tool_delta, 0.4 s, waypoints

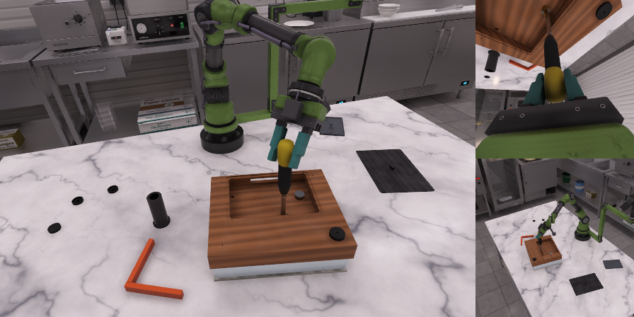R 76 341 468, -34 82 -46, 80 0 -60, 38. Camera 592, -3 58 81, 100 5 0

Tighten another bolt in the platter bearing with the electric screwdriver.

R499500497500500500462
